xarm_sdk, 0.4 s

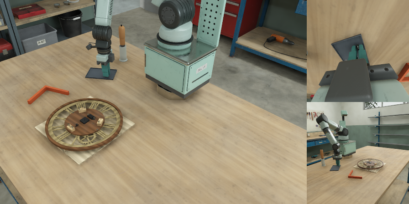R 182 -319 25, 0 1 -100, 86 51 0, 10. Camera 889 698 791, -57 -54 -62, -70 71 2
arm.set_servo_cartesian([181.6, -318.8, 25.2, 179.8, -0.3, 120.4])
arm.set_gripper_position(91)

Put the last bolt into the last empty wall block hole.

arm.set_servo_cartesian([182.1, -318.4, 15.1, 179.8, -0.3, 120.4])
